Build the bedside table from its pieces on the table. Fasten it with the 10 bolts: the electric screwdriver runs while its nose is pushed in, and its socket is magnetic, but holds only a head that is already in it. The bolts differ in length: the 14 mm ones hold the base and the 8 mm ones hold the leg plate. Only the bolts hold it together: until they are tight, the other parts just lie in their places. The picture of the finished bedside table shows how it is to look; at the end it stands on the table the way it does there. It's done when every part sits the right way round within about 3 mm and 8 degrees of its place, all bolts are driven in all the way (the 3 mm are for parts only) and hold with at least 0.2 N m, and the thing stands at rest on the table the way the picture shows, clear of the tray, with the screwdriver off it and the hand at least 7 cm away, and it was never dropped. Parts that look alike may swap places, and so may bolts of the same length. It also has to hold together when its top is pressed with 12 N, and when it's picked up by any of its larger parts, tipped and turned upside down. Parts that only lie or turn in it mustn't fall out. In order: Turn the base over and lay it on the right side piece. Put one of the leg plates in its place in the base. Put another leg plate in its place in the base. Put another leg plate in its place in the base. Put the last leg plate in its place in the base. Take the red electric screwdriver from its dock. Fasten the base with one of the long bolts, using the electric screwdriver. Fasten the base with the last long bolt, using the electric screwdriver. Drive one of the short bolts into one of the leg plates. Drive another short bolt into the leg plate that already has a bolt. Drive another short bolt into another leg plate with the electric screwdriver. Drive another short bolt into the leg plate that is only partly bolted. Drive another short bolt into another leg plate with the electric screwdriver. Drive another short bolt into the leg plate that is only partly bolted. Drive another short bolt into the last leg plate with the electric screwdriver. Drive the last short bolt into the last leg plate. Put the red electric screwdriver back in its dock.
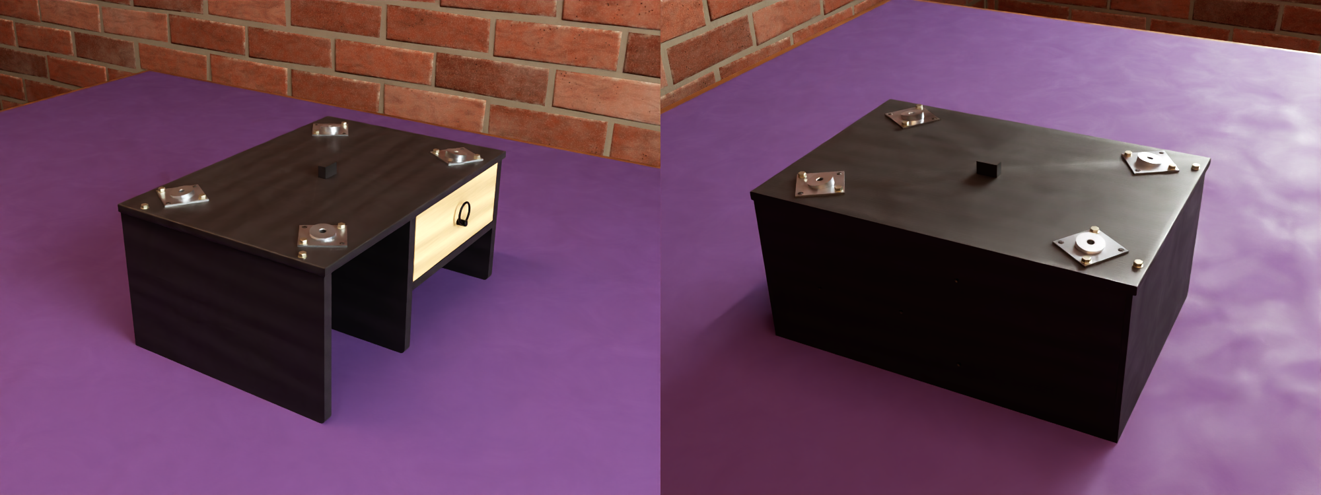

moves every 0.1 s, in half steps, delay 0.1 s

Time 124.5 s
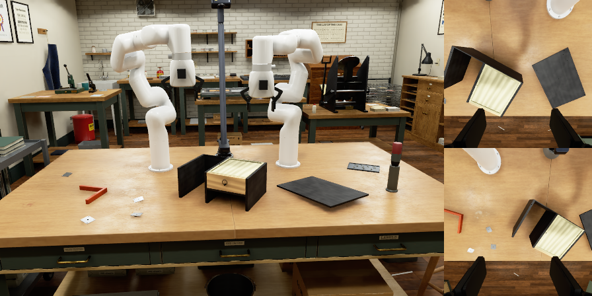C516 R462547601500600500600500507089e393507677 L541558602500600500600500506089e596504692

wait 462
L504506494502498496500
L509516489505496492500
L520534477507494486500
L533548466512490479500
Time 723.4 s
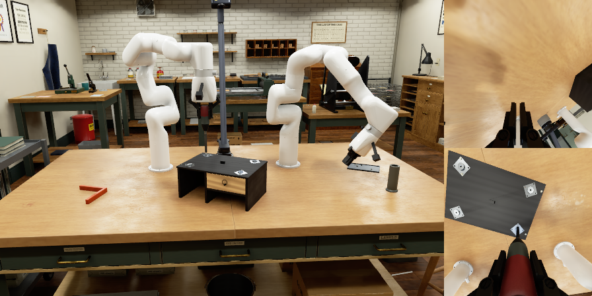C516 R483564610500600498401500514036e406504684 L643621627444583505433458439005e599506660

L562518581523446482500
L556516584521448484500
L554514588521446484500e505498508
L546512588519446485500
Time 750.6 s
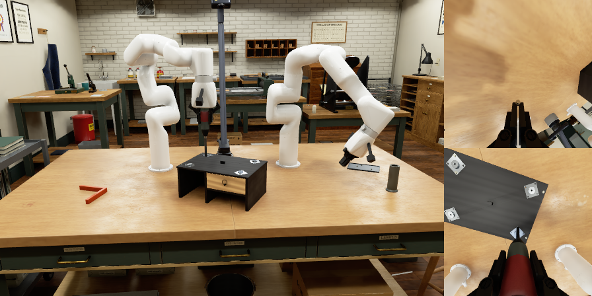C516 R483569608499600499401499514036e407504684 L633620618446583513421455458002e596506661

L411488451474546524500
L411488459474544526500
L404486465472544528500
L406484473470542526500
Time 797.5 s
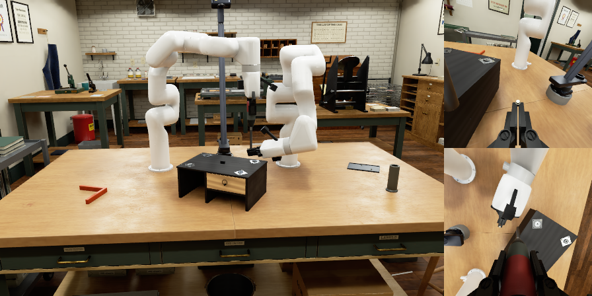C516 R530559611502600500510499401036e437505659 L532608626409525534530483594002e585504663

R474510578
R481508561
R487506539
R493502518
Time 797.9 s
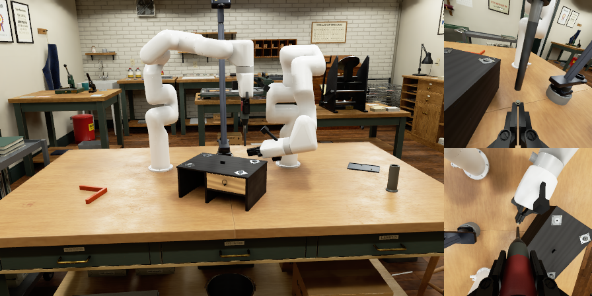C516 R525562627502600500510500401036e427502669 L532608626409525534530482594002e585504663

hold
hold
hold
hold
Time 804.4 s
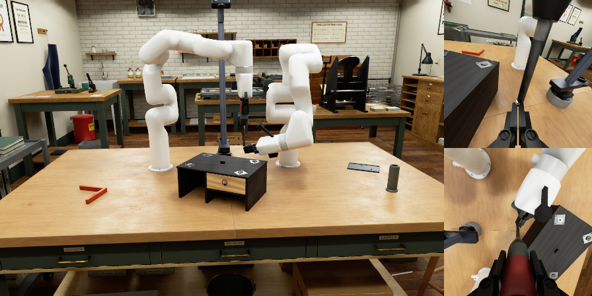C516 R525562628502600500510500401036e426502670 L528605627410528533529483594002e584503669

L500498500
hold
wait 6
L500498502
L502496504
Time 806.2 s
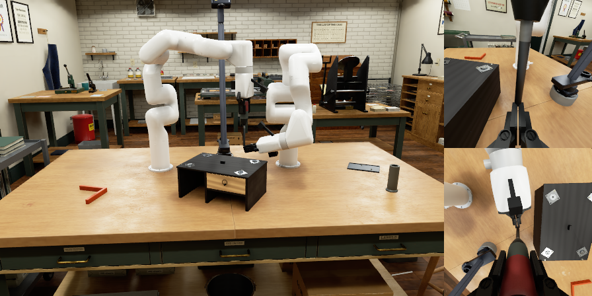C516 R525562628502600499447500415036e426502670 L528605628409529530530494595002e585502672

R500500502500610500500 L500500498492500503500
R500500500500610500500
R500500500500608500500
R500498502500600500500
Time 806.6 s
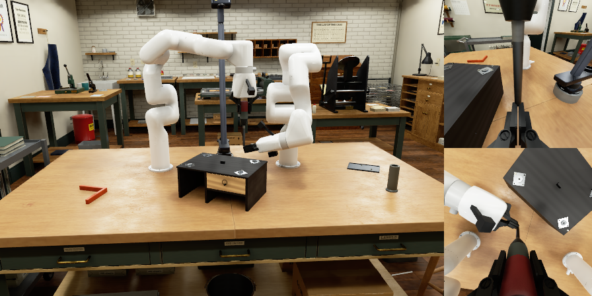C516 R524562628500600498402500482036e426502670 L528605627409529529530500595002e585502673

R500498500500546500500
R500498498502490498500 L500496498
R500500500502478500500
hold
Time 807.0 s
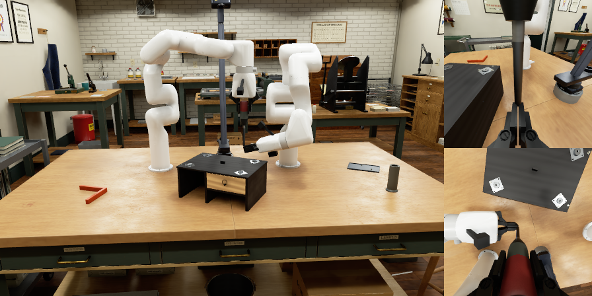C516 R524562628499600498401500516036e427502670 L528605627409529529530500595002e585502673

hold
hold
hold
hold
hold
hold
L500498500
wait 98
L500500500500500500514
L500500500500500500504
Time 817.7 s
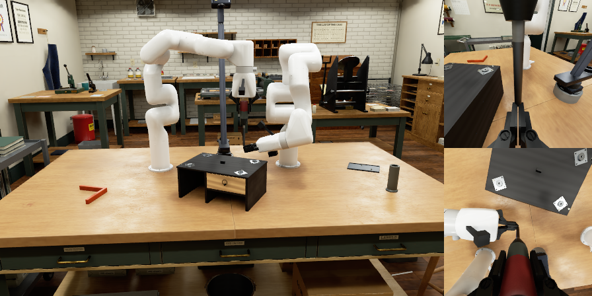C516 R524562628499600498401499515036e427502670 L528605627409529529530500595002e585502673

R500498498 L504498498
R503490492 L512498495
R504484478 L527502490502500500500
R507480460 L543504485504500496500
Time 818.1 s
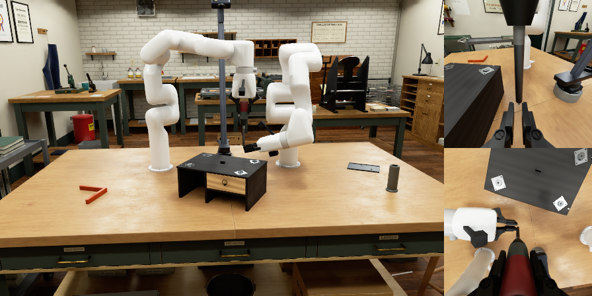C516 R525561627499600499401499514036e428502669 L530605626409529529530500595010e585502672

R509490438 L558506470505500490500
R512498423 L569508459509500483500
R515506413 L578510452514498477500
R515508407 L586512444514498471500
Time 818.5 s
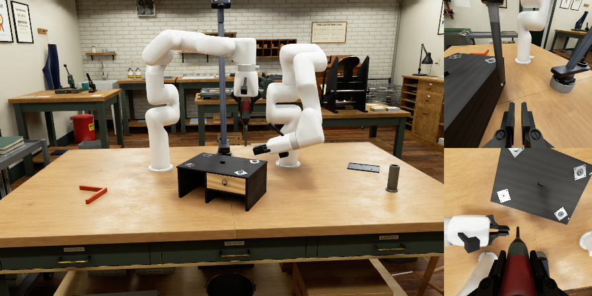C516 R527560615499600499401499514036e432503664 L541606621411534529529494595010e586503669

R514510417 L590516447516498469500
R509512430 L592516453516496467500
R508514452 L595518461514496467500
R506510476 L597516469512496469500
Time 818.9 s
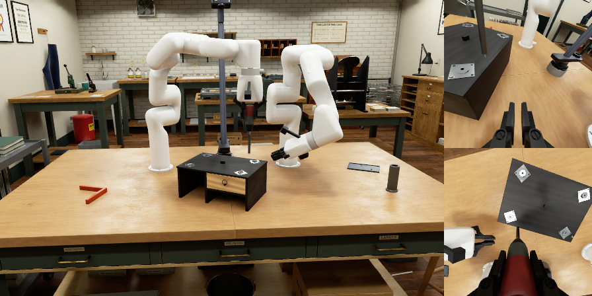C516 R529563597499600499401499515036e440507654 L560609610419550532523477595010e588504663

R503504490 L598516477512494469500e502506478
L604514480513492467500
L601514486510492469500
R500498500 L601516493510492469500
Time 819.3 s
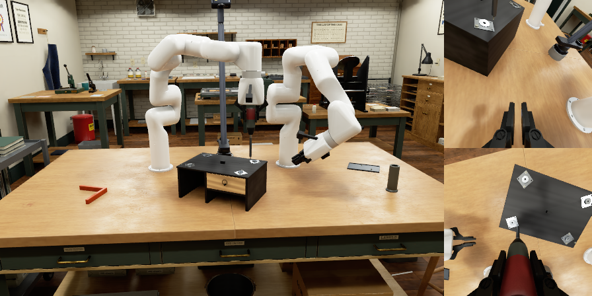C516 R530564594499600498401499515036e441507652 L582612604431564534512464593010e589506658

L596516501510492469500
L598514509508492469500
L603514518506490468503
L596516527506490470500
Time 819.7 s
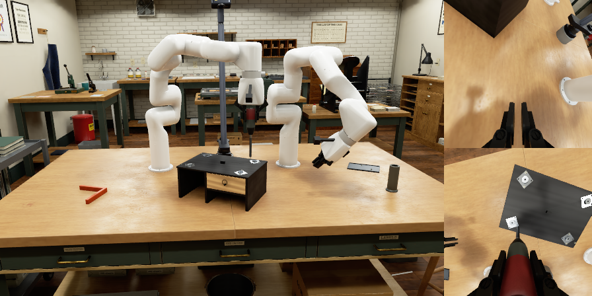C516 R530564594499600498401499515036e441507652 L604615604445576534495456590010e591507656

L598516533506488470500
L595512537504488470496
L589510543504488470500
L587512549502488470500
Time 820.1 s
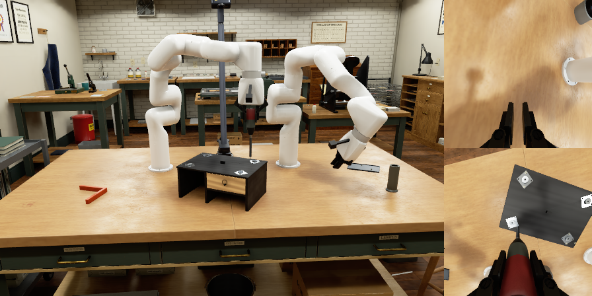C516 R530564594499600498401499515036e441507652 L628619612462586533475456586013e594506659

L584516554502488470500
L578514558502488472500
L576514562500488472500
L575512566498488472500
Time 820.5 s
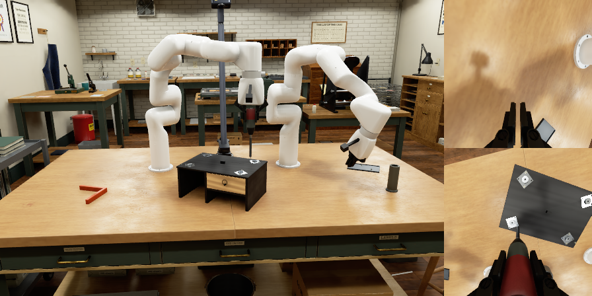C516 R530564594499600498401499515036e441507652 L645621623475591532460460582006e595505662

L573512574498486472500
L565514575498486472500
L556514578496486472500
L550512584496488474500
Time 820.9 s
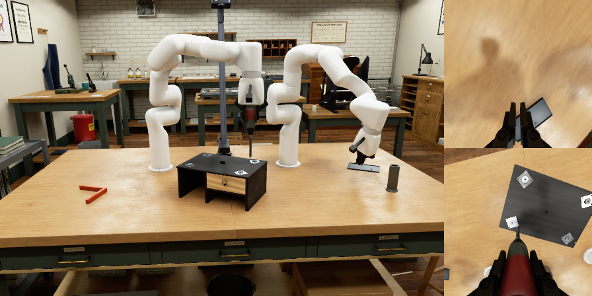C516 R530564594499600498401499515036e441507652 L662624640494595529442472577006e596503672

L548512588496488474500
L541512593494486473500
L535512593494486475500
L527514588494488477500
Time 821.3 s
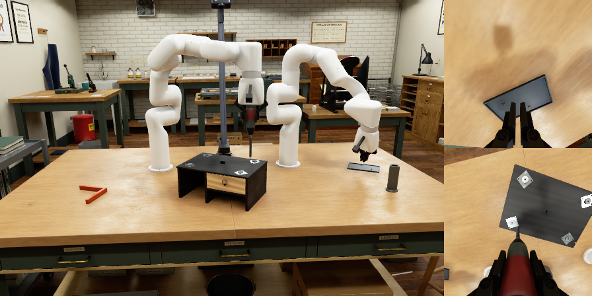C516 R530564594499600498401499515036e441507652 L673627660509596526430487571006e595503682

L520518578494492479500
L516522555495494486500
L512522531499496492500
L507516515
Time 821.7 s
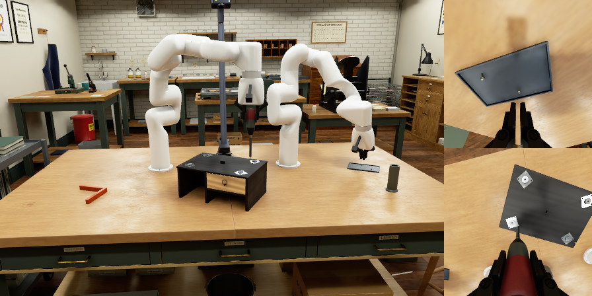C516 R530564594499600498401499515036e441507652 L677630674519595524425498567006e595503684

L503510508500500498500
L502504500
hold
hold
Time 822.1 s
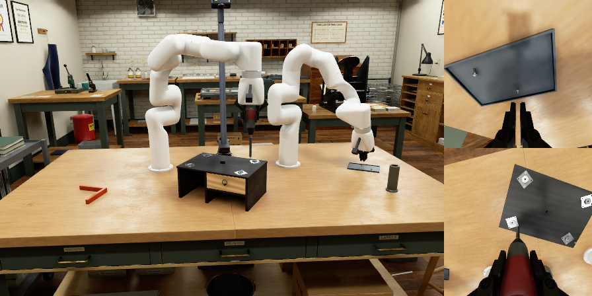C516 R530564594499600498401499515036e441507652 L678632676521595524425500566006e597503681

hold
L500500500
hold
hold
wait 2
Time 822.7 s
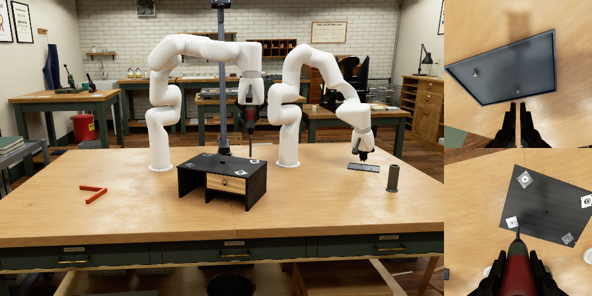C516 R530564594499600498401499515036e441507652 L678632676521595524425500566006e597503681

hold
hold
hold
hold
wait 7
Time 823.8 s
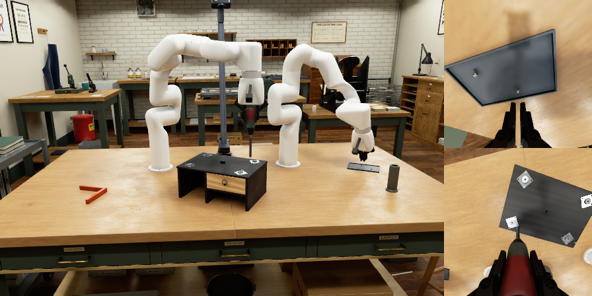C516 R530564594499600498401499515036e441507652 L678632676521595524425500566006e597503681

hold
hold
hold
hold
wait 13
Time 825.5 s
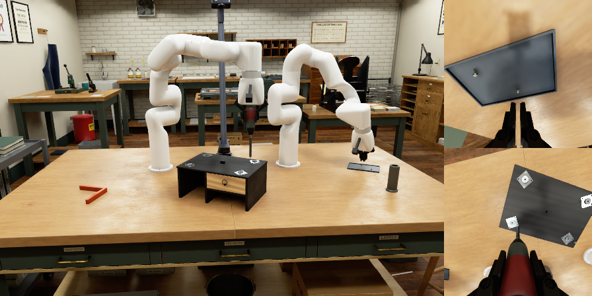C516 R530564594499600498401499515036e441507652 L678632676521595524425500566006e597503681

hold
hold
hold
hold
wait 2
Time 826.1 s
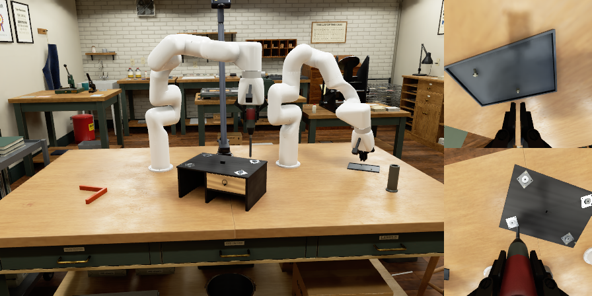C516 R530564594499600498401499515036e441507652 L678632676521595524425500566006e597503681

hold
hold
hold
hold
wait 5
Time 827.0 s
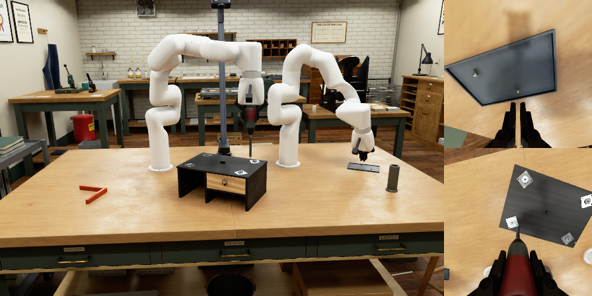C516 R530564594499600498401499515036e441507652 L678632676521595524425500566006e597503681

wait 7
L500500500500500500504
hold
hold
hold
hold
hold
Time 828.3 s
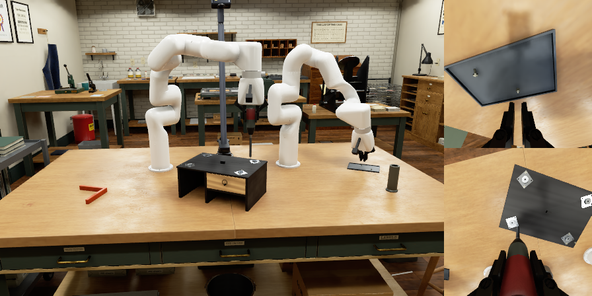C516 R530564594499600498401499515036e441507652 L678632676521595524425500566010e597503681

hold
hold
hold
hold
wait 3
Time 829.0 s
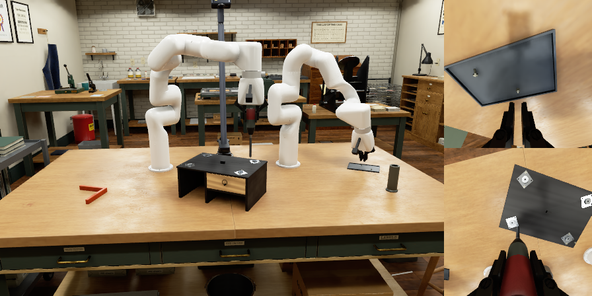C516 R530564594499600498401499515036e441507652 L678632676521595524425500566010e597503681

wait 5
L500500500500500500503
hold
hold
hold
L500500500500500500503
L500500500500500500503
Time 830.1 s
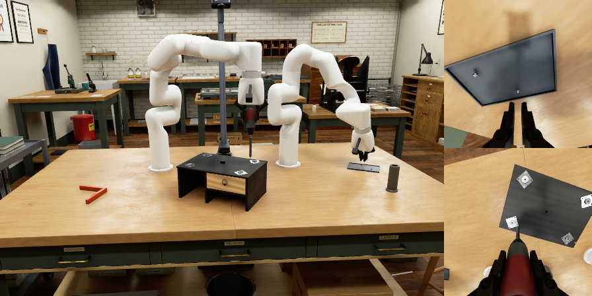C516 R530564594499600498401499515036e441507652 L678633676521595524425500566012e597503681

L500500500500500500494
hold
hold
hold
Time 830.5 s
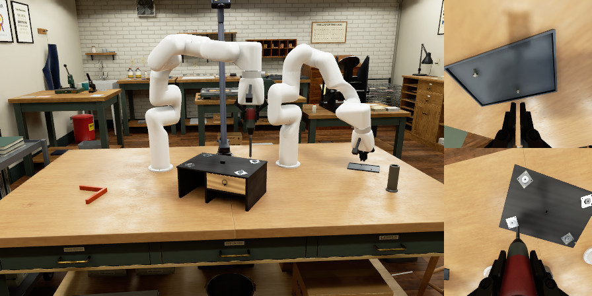C516 R530564594499600498401499515036e441507652 L678633676521595524425500566005e597503681

hold
hold
hold
hold
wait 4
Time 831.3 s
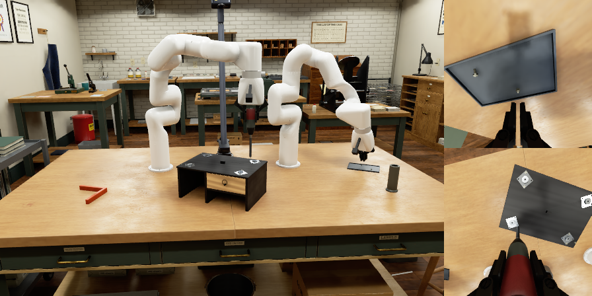C516 R530564594499600498401499515036e441507652 L678633676521595524425500566005e597503681

hold
L500502500
R500498498 L500510500500498500500
R500500494 L500518500
R500504494 L500518500500498500500
R500508494 L500514502
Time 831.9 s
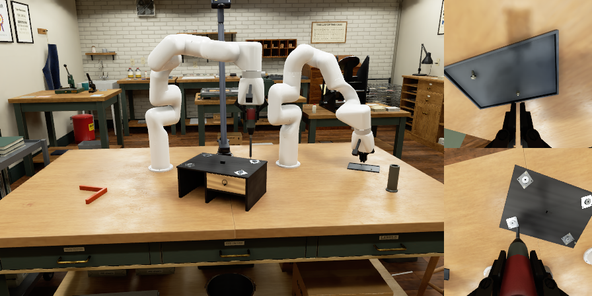C516 R530565593499600498401499514036e441508651 L678635676520595524424500565005e600504676

R500508498 L500510502
R500506498 L500508502
R502500500 L498506498498500500500
R500502502 L498506496496500502500
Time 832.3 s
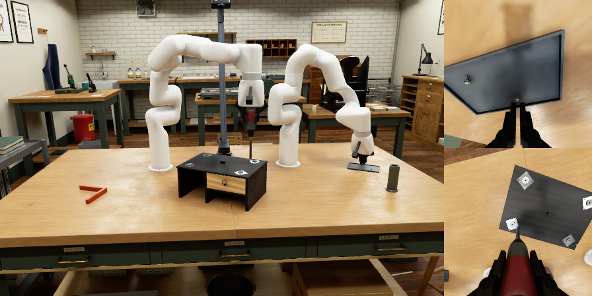C516 R530566593499600498401499515036e442508651 L678637676520595524424500565005e601504673

L494504496496500504500
R498498500 L494500494494500506500
R498498496 L495502492494500506500
R500498496 L494504494494500504500
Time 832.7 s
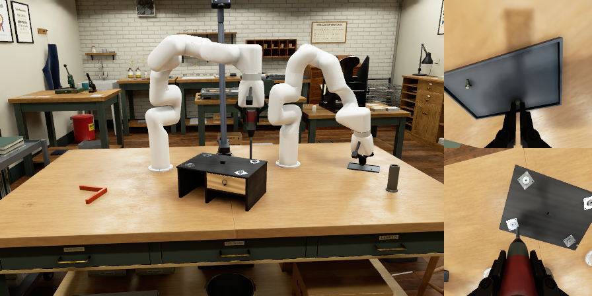C516 R530566593499600498401500514036e441508651 L677638675517596520424500565005e601504674

R504498498 L494506496494500506500
R506498502 L494504496491500507500
R504498504 L494504494
R500498506
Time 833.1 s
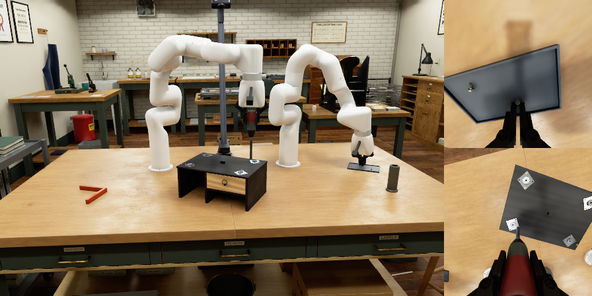C516 R531567592499600499401499515036e442508651 L676638674513598515424500565006e601504674

R496498502 L496504496
R494500498500500498500 L496504496500500500495
R498500496 L494504496
R500498494
